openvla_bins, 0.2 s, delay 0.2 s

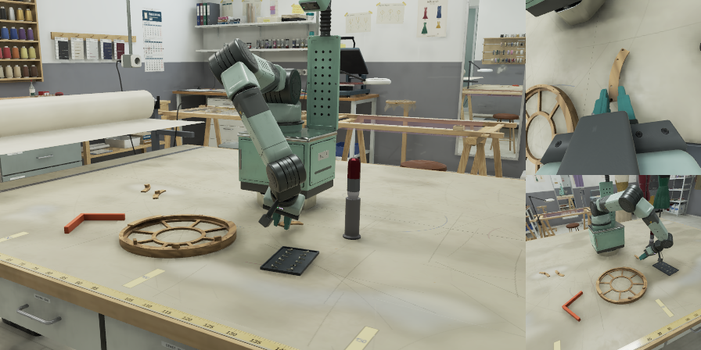R 52 124 1389, -1 57 82, 93 30 -20, 18. Camera 465, 0 -98 -22

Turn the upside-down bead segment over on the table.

129 120 128 107 145 132 38
